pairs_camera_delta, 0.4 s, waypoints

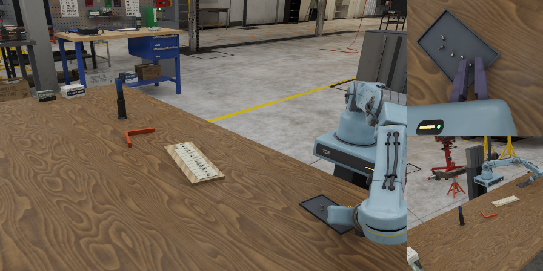R 387 211 821, 12 22 97, 99 6 -14, 10. Base. Camera 551, 0 -92 -40

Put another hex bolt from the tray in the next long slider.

position x=-7 y=+9 z=+8 rotation rx=+0.3 ry=+1.9 rz=+0.9 | base forward=+0 left=+0 turn_left=+0.0
